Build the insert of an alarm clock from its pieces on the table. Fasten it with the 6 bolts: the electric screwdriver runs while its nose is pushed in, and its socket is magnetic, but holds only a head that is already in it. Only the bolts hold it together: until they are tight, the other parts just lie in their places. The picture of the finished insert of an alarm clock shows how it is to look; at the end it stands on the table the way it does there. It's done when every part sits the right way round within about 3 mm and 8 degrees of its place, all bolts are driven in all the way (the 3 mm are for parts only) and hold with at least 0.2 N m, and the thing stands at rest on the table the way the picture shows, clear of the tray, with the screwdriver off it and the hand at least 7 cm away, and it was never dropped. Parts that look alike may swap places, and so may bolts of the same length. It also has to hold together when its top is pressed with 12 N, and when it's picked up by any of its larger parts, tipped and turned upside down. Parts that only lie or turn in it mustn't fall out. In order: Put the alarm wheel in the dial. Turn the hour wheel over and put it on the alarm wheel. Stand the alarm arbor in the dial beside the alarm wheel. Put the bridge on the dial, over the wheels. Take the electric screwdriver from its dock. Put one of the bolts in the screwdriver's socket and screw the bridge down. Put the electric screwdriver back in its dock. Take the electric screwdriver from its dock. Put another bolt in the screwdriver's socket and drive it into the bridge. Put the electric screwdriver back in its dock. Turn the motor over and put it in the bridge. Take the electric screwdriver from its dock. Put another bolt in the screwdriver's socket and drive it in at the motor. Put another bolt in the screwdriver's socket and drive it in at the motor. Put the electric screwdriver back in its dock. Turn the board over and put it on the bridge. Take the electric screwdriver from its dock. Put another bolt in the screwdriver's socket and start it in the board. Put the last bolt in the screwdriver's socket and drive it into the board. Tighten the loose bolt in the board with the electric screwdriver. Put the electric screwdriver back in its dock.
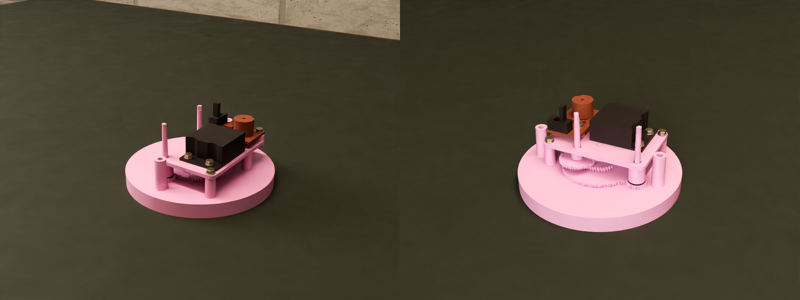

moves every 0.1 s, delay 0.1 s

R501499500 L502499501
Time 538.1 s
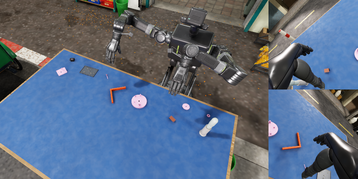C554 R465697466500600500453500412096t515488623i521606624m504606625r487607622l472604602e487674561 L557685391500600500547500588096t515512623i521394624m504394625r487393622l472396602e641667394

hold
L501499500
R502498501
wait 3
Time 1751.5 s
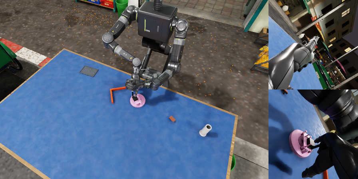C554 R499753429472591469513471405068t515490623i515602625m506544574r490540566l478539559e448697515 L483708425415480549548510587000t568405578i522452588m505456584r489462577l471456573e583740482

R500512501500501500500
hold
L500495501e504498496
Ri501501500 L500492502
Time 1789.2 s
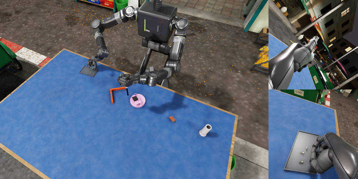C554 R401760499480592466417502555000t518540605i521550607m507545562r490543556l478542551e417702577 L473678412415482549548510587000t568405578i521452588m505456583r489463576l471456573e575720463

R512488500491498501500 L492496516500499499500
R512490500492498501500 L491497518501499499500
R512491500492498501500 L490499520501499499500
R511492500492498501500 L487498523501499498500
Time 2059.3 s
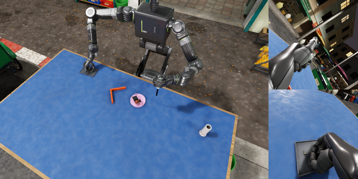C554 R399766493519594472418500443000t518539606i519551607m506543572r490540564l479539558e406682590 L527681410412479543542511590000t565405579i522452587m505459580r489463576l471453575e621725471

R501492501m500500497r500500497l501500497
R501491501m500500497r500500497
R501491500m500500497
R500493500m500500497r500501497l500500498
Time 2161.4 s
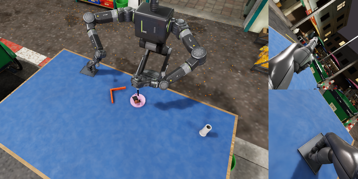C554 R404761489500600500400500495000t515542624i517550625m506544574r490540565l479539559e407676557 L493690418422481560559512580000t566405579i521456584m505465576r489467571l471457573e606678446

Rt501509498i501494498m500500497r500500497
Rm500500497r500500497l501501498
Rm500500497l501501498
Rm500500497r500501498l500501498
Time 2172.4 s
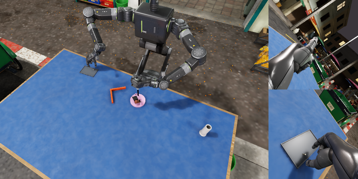C554 R403754502500600500400500495044t515506627i514587628m506544574r490540566l478539560e405673572 L493690418422481560559512580000t566405579i521456584m505465576r489467571l471457573e606678446

Ri502516497
Ri502510498
hold
Ri500502499
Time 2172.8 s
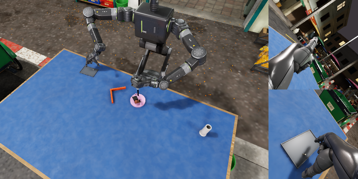C554 R403754502500600500400500495071t515488623i516604624m506544574r490540566l478539560e405673572 L493690418422481560559512580000t566405579i521456584m505465576r489467571l471457573e606678446

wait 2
Ri500503499
hold
R501498501500499499500t500511502i500494501
R502497501499497498500t500516501i500488501
R504495500498495496500t500516497i500488500
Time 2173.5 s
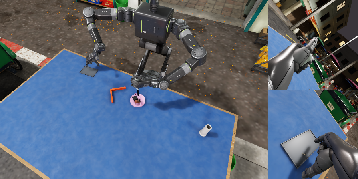C554 R403754502501600500400501494063t515493624i515599626m506544574r490540566l478539560e405673573 L493690418422481560559512580000t566405579i521456584m505465576r489467571l471457573e606678446

R506493500497493494500t500512492
R507491501497491492500t500505493i500493490
R507490500496489490500t500502495i500495492
R507489499496489489500t500501498
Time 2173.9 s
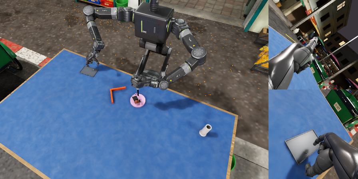C554 R406751502513599496403512480040t515508617i516584619m506544574r490540566l478539560e405672581 L493690418422481560559512580000t566405579i521456584m505465576r489467571l471457573e606678446

R507490499496489490500t500505499i500498502m500500499r500500499
R506497500497491492500t499501499i500500499m499500500r500501500
R505508500498495495500r500501500
R503515500499498498500m500500501r500500501
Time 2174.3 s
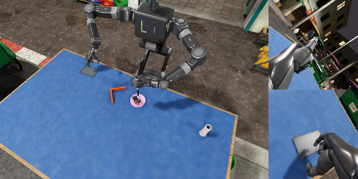C554 R408750501524597494408521468037t515511616i516583618m506544574r490541566l478539560e406673587 L493690419422481560559512580000t566405579i521456584m505465576r489467571l471457573e606678446

R502515500t500499500
R501510501
R501505501
R501500501500500500500
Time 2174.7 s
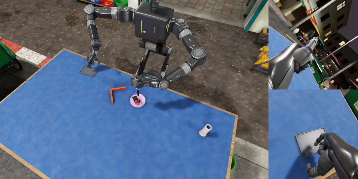C554 R409756501525597494408522467039t515510615i516584617m506544575r490540567l478539560e405674585 L493690418422481560559511580000t566405579i521456584m505465576r489467571l471457573e606678446

hold
hold
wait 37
R500500501
R500504500e500498497
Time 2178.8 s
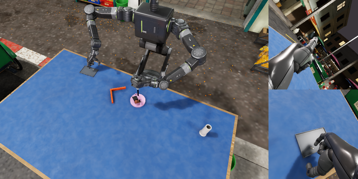C554 R409756501525597494408522467039t515510615i516584617m506544575r490540567l478539560e405674585 L493690418422481560559512580000t566405579i521456584m505465576r489467571l471457573e606678446

R499509500
R499511501
R499511503
R501506503
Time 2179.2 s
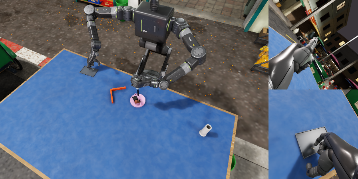C554 R408760501525597494408522467039t515510615i516584617m506544575r490540567l478539560e405675584 L493690418422481560559512580000t566405579i521456584m505465576r489467571l471457573e606678446

R504503505
R507501506
R510500505
R511500503
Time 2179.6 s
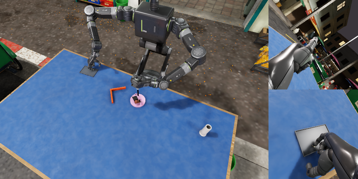C554 R410761503525597494408522467039t515510615i516584617m506544575r490540567l478539560e406675585 L493690419422481560559512580000t566405579i521456584m505465576r489467571l471457573e606678446

R512500500
R511500495i499500500
R510499492
R507499491
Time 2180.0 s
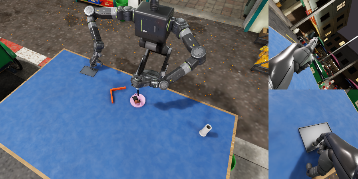C554 R414762502525597494408522467039t515510615i515584616m506544575r490540567l478539560e405676582 L493690419422481560559512580000t566405579i521456584m505465576r489467571l471457573e606678446

R504499490e499497487
R502497492
R500494495t500502497i500498497
R500488498t501507491i501493491
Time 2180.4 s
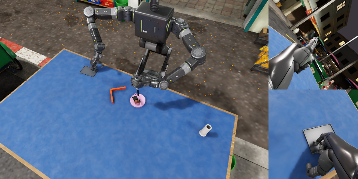C554 R416761498525597494408522467039t515510615i515584616m506544575r490540567l478539560e405675578 L493690418422481560559511580000t566405579i521456584m505465576r489467571l471457573e606678446

R500484501499500500500t502511492i502489492
R495490501495500502500t502510494i502490495
R488499500492501504500t501510498i501491499
R485504500490502505500t501509499i501489500
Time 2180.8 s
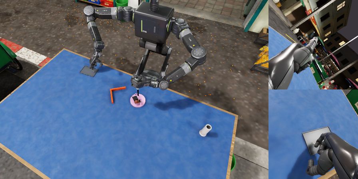C554 R414757497523597490408519467022t517521607i517572608m506544575r490540567l478539560e405675582 L493690419422481560559512580000t566405579i521456584m505465576r489467571l471457573e606678446

R484504499489502506500t501507500i501495500
R485504499489502506500t501505500i501495500
R485503500490502506500t500503500i500499499
R487503501491502505500t500498499i501494498m500500499r500500499l501500499
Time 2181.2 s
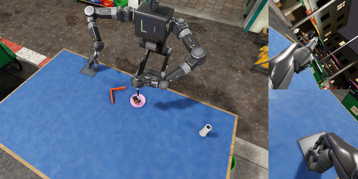C554 R406759496515596475406507468009t518530606i518564608m506544575r490540567l478539560e406677587 L493690418422481560559512580000t566405579i521456584m505465576r489467571l471457573e606678446

R490502501493502503500t500505496i502487494m500500497r500500497l501500497
R495501501t501513493i503482491
Rt502516493m500500497r500500497l501500497
R500499500500500501500t500497503i498510505m500500502r500500502l500500502
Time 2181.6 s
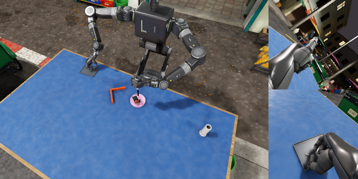C554 R403761496511594468405501469000t518537602i521550601m506544572r490540564l479539557e406678588 L493690419422481560559512580000t566405579i521456584m505465576r489467571l471457573e606678446

Ri498512506r500500502l500500502
hold
R501498501i498504502r500500501l500500501
Rl500500501
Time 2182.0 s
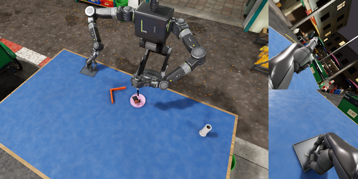C554 R402761496510594468405500469005t518533606i519561608m506544574r490540565l479539558e406678588 L493690418422481560559512580000t566405579i521456584m505465576r489467571l471457573e606678446

Ri499500500
hold
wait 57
R501499501500499500500
R501499501500497500500
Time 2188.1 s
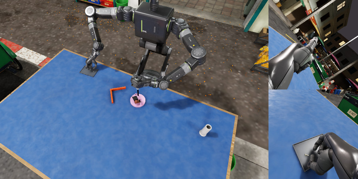C554 R402760496511594468405500469006t518532606i518562608m506544574r490540566l479539559e406678588 L493690418422481560559512580000t566405579i521456584m505465576r489467571l471457573e606678446

R501498500500494500500
R501497500499492500500
R501497500499491500500
R501498500500491500500
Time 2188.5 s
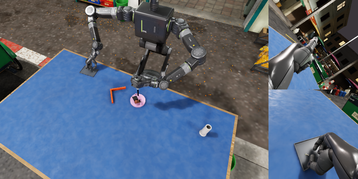C554 R403760496514594469409500459006t518532606i518562608m506544574r490540566l479539559e406678591 L493690418422481560559512580000t566405579i521456584m505465576r489467571l471457573e606678446

R501499500500492500500
R501499501500493500500
R500498501
R500498500500498500500
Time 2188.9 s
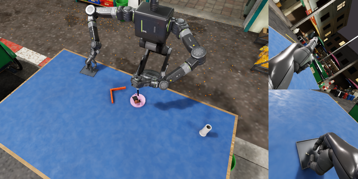C554 R403760496517594470413500451006t518532606i518562608m506544574r490540566l479539559e407678592 L493690418422481560559512580000t566405579i521456584m505465576r489467571l471457573e606678446

hold
hold
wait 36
R502500500
R502502499
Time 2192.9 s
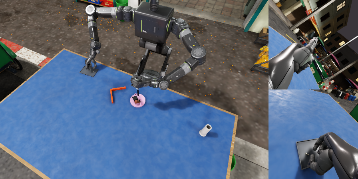C554 R403760496517594471413500450006t518532606i518562608m506544574r490540566l479539559e407678592 L493690418422481560559512580000t566405579i521456584m505465576r489467571l471457573e606678446

R502504498
R502504497
R503504498
R503503498e499499493
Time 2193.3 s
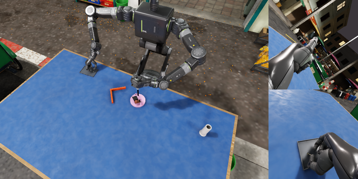C554 R404763495517594471414500450006t518532606i518562608m506544574r490540566l479539559e406679590 L493690418422481560559512580000t566405579i521456584m505465576r489467571l471457573e606678446

R502503498
R502503498
R503504499
R503502499
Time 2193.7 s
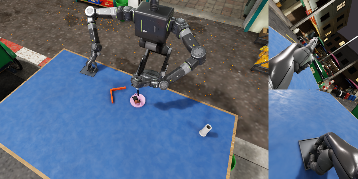C554 R404765494517594471413500450006t518532606i518562608m506544574r490540566l479539559e406679588 L493690418422481560559512580000t566405579i521456584m505465576r489467571l471457573e606678446

R501501499
R500501500
R500501500
R501501501
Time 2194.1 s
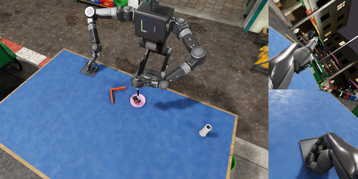C554 R404766494517594471414500450006t518532606i518562608m506544574r490540566l479539559e406679587 L493690418422481560559512580000t566405579i521456584m505465576r489467571l471457573e606678446

R501501501
R501501501
R501501501
R501499501
Rt500500501
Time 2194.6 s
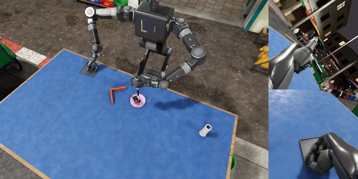C554 R404766494517594471414500450005t518532606i518562608m506544574r490540566l479539559e406679587 L493690418422481560559512580000t566405579i521456584m505465576r489467571l471457573e606678446

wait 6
R501501500
Rt500504500i501495500
R501502501
Ri500495500
R500501501t499502500i500495500
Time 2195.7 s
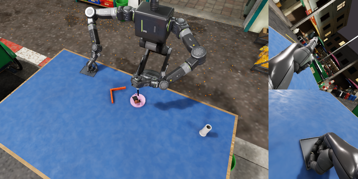C554 R404766494517594470413500450000t518535606i519558607m506544574r490540566l479539559e406679587 L493690418422481560559512580000t566405579i521456584m505465576r489467571l471457573e606678446

Lr500499495
Rt499502501i500496501
Ri500497501
Rt499502500i500497500
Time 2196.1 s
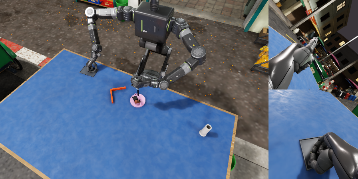C554 R404766494517594470413500450000t518538606i519553608m506544574r490540566l479539559e406679587 L493690418422481560559512580000t566405579i521456584m505465576r489468571l471457573e606678446

R501502501500501500500t499504500
Rt500504500
R501501501500500500500t500500499
Rt500502498i501496497m500500498r500500498l500500498
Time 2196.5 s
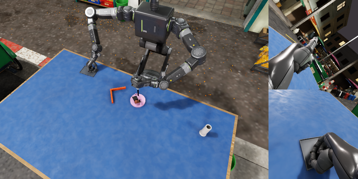C554 R404766494517594470413500450000t518539606i519552608m506544574r490540566l479539559e406680587 L493690418422481560559512580000t566405579i521456584m505465576r489468571l471457573e606678446

Rt500504497i501494496m500500497r500500497l501500497
R501498502m500500497
R501496502m500500497r500500497l501501497
R500493501t501505498m500500497r500500497
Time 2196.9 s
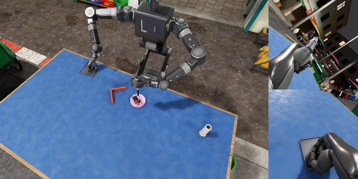C554 R404766494517594470413500450000t518539605i519551607m507544571r490540563l479539557e406679587 L493690418422481560559512580000t566405579i521456584m505465576r489468571l471457573e606678446

R500491501m500500497l500500498
R501491501m500500497r500500497l500500498
R502492500m500500497l500500498
R502495500m500500497r500501497l500501498
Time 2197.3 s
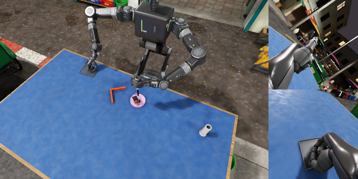C554 R404763494517594470413500450000t518539606i519551607m507544567r490540560l479540554e406678589 L493690419422481560559512580000t566405579i521456584m505465576r489468571l471457573e606678446

Rm500500497l500501498
hold
Rm500501498r499501499l500501499
Rr499501499
hold
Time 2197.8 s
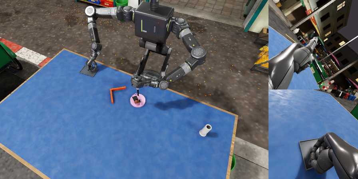C554 R404763494517594470413500450000t518539606i519552607m507545563r490542556l478542551e406678589 L493690418422481560559512580000t566405579i521456584m505465576r489468571l471457573e606678446

Rr500501499
hold
Rr500501499
R501498500r500501499
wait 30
R502496500499499500500 L500498502500499500500
R504490499499498499500 L497498505502498501500
R506483498498497497500 L494498509504495503500
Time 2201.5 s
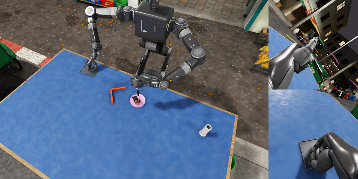C554 R405762494518594470414500450000t518539606i519552607m507545563r490543556l478542551e406678589 L493690419422480559558511581000t566405579i521456584m505465576r489468571l471457573e606678446

R508480497497496496500 L490497513507492505500
R510480497496494495500 L487496516509490506500
R510482496496494495500 L484496519511488507500
R509484496497494495500 L483495520512487508500m500499494e495537506
